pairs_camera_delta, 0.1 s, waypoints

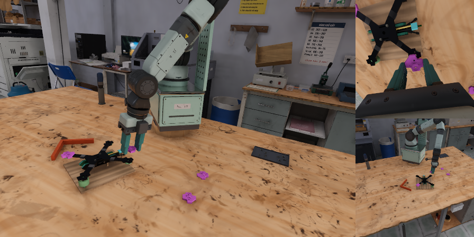R -156 98 694, -23 90 37, 72 -9 69, 41. Camera 1220, 7 -93 -37

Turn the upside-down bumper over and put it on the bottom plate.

position x=+8 y=+5 z=-2 rotation rx=+0.2 ry=-3.1 rz=+7.6 grip=-10
